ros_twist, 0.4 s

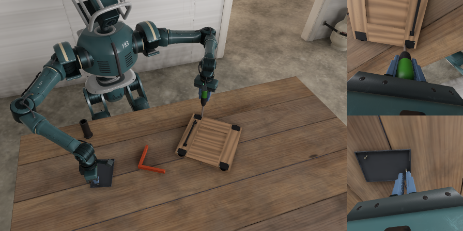R 518 -292 804, 0 1 -100, 96 -27 0, 8. L 406 352 922, 0 -1 -100, -82 -58 0, 32. Base. Camera 1191 -274 1847, -59 33 -73, 49 87 0

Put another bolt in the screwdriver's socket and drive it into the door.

right_twist: {linear: {x: 0.000, y: 0.000, z: 0.000}, angular: {x: 0.00, y: 0.00, z: 0.00}}
right_gripper: {position: 0.009}
left_twist: {linear: {x: 0.000, y: -0.001, z: 0.005}, angular: {x: 0.00, y: 0.00, z: 0.00}}
left_gripper: {position: 0.000}
cmd_vel: {linear: {x: 0.000, y: 0.000}, angular: {z: 0.000}}
